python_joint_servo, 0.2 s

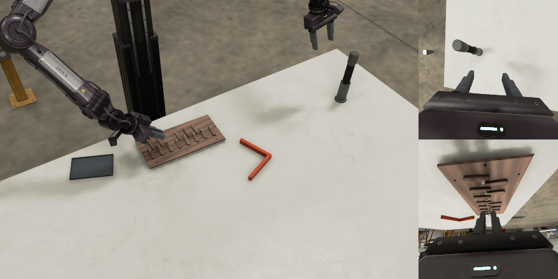R joints 54 53 -108 86 -16 22 32, 394 -132 83, 3 73 -69, -100 4 0, 12. L joints 100 85 -114 99 -66 -15 104, 449 512 279, 22 18 -96, 6 -98 -17, 64. Torso joints 883. Base. Camera 1350 -487 1148, -59 34 -74, 50 86 0
right.servo_j([0.943, 0.917, -1.885, 1.509, -0.287, 0.378, 0.567])
right.gripper.move(0.012)
left.servo_j([1.743, 1.490, -1.984, 1.725, -1.151, -0.258, 1.815])
left.gripper.move(0.064)
torso.move(0.883)
base.move(0.000, 0.000, 0.000)

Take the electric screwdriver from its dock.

left.servo_j([1.713, 1.509, -1.953, 1.634, -1.075, -0.277, 2.043])
